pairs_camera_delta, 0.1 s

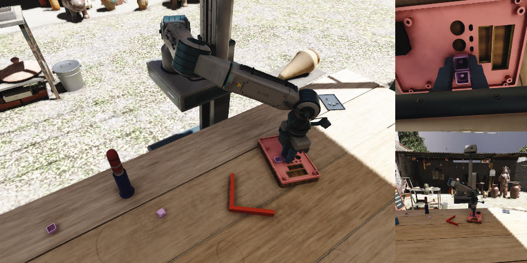R 309 85 838, 2 72 69, 20 67 -71, 22. Base. Camera 688, -2 -72 -69

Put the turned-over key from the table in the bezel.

position x=+0 y=+3 z=+3 grip=-6 | base forward=+0 left=+0 turn_left=+0.0
